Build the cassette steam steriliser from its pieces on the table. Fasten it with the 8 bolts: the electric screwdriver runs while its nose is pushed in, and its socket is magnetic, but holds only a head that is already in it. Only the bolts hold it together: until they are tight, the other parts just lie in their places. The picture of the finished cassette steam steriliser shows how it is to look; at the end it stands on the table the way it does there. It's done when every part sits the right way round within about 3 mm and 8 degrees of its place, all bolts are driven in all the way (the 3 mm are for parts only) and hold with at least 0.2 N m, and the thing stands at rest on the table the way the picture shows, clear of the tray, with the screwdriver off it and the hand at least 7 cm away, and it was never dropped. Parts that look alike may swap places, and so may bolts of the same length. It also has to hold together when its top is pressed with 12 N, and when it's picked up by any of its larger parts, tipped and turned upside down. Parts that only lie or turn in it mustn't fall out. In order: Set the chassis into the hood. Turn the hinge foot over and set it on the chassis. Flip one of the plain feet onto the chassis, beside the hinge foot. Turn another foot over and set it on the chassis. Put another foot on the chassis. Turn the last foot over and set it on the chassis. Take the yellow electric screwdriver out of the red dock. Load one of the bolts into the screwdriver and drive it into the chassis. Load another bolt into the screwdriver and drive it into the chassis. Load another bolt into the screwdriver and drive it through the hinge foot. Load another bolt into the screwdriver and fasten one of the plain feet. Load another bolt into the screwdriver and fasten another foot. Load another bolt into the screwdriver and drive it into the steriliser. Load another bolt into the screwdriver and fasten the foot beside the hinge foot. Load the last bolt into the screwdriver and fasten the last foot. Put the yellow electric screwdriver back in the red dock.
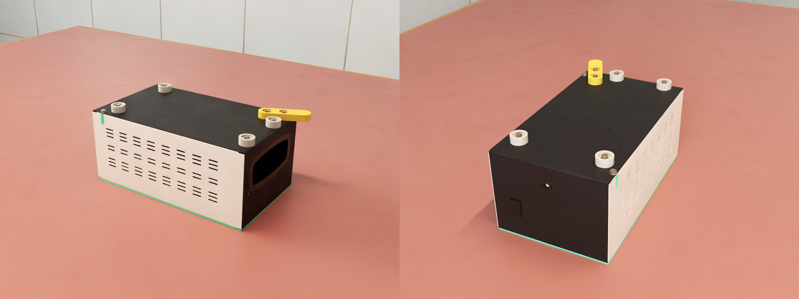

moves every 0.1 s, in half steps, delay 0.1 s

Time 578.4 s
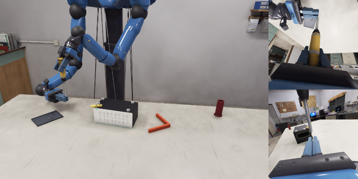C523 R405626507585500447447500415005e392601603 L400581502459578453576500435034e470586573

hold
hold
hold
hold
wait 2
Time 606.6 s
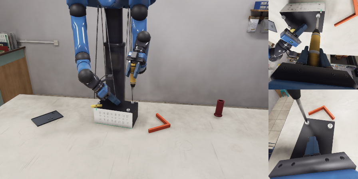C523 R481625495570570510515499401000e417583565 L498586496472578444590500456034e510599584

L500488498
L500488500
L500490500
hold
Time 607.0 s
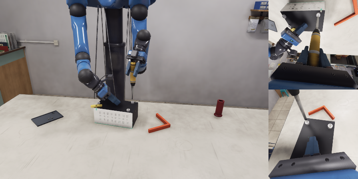C523 R481625495570570510515499401000e417583565 L498584496472578444590500456034e510599582

hold
hold
hold
hold
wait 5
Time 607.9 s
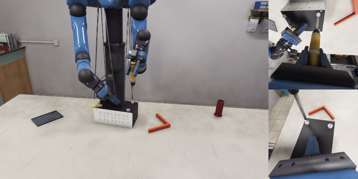C523 R481625495570570510515499401000e417583565 L498584496472578444590500456034e510599582

hold
hold
hold
hold
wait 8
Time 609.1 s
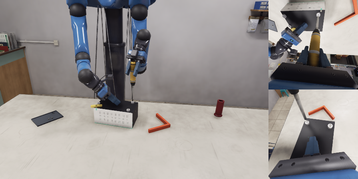C523 R481625495570570510515499401000e417583565 L498584496472578444590500456034e510599582

L502500500
L502504500
L500508500
L500508502
L500506500
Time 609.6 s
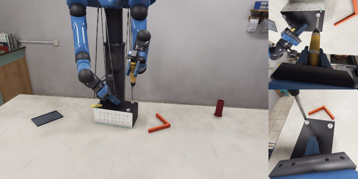C523 R481625495570570510515499401000e417583565 L498585496472578444590500456034e510599583

L502506498
hold
L500504500
L500506500
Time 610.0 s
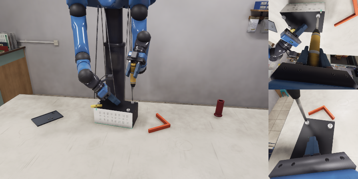C523 R481625495570570510515499401000e417583565 L498586496472578444590501456034e510599584

hold
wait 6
L500504498
L500502498
L500500498
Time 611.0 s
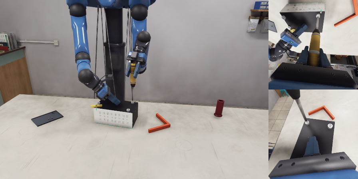C523 R481625495570570510515499401000e417583565 L498586496472577443590500456034e510599584

hold
hold
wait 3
L500496498
L500492498
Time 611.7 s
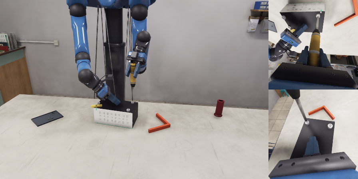C523 R481625495570570510515499401000e417583565 L498586496472578444590500456034e510599584

L500486498
L500486500
L500492500
hold
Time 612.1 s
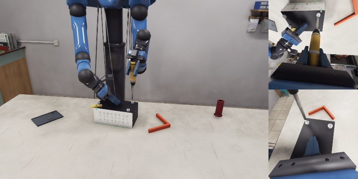C523 R481625495570570510515499401000e417583565 L498584496472578444590500456034e510599582

hold
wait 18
L502502498
L500506498
L500508500
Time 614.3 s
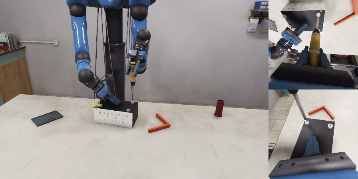C523 R481625495570570510515499401000e417583565 L498584496472578444590500456034e510599582

L502506500
L502506500
L500506500
L500506498
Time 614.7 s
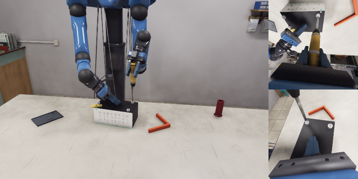C523 R481625495570570510515499401000e417583565 L498586496472578444590500456034e510599584

L500504498
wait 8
L500502498
L500500498
hold
hold
L502498498
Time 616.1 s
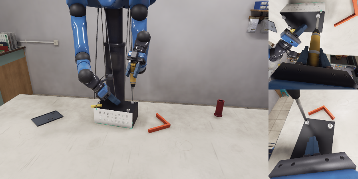C523 R481625495570570510515499401000e417583565 L498586496472578444590500456034e510599584

hold
L500500498
L500498498
L500494498
L500488500
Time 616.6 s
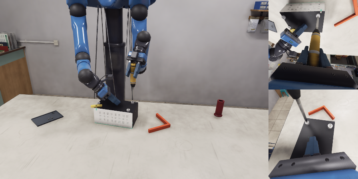C523 R481625495570570510515499401000e417583565 L498586496472578444590500456034e510599584

L500488500
L500490498
hold
hold
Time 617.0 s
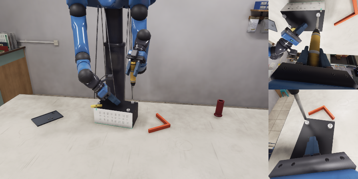C523 R481625495570570510515499401000e417583565 L498584496472578444590500456034e511599582

hold
hold
hold
hold
hold
hold
hold
L500498500
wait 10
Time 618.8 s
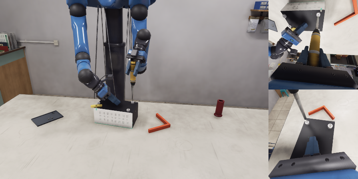C523 R481625495570570510515499401000e417583565 L498584496472578444590500456034e510599582

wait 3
L500500498
L500504498
L498508498
L500508500
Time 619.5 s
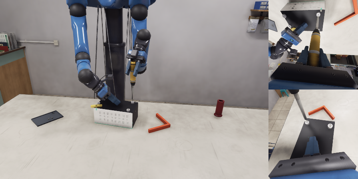C523 R481625495570570510515499401000e417583565 L498584496472578444590500456034e510599582

L500506500
L500506498
L502506498
L502506500
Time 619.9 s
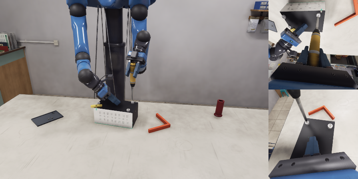C523 R481625495570570510515499401000e417583565 L498586496472578444590500456034e510599583

L500506500
hold
hold
hold
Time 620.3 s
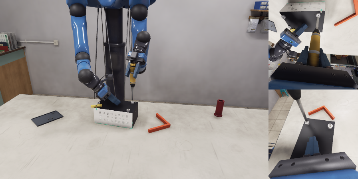C523 R481625495570570510515499401000e417583565 L498586496472577443590500456034e510599584

hold
hold
hold
hold
hold
L502502498
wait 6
L500500500
L500496500
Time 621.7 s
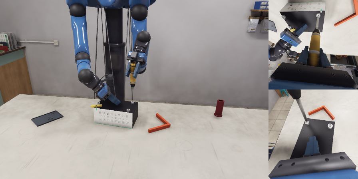C523 R481625495570570510515499401000e417583565 L498586496472577443590501456034e510599584

L500490500
L500484498
hold
L500496500
